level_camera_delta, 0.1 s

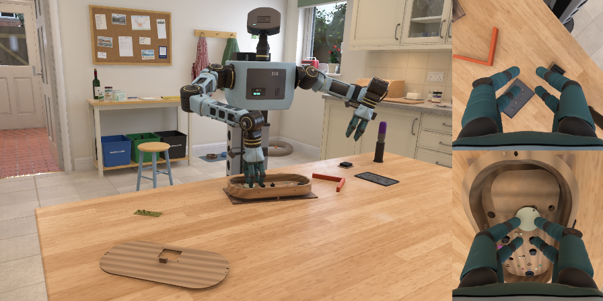R 111 420 1199, 8 100 2, -22 0 98, 20, tips 19 -18 130, 19 18 130, -19 15 129, -19 -15 129. L 548 296 1474, -33 94 8, 25 0 97, 24, tips 18 20 131, 19 -20 131, -19 -20 131, -19 20 131. Base. Camera 1228, 1 25 97, 100 -2 0

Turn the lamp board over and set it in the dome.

R501504500500500500497t500501500i500498500m500500501r500500501 L500500500500500500501i500499500m500500500r500500500 B500500500
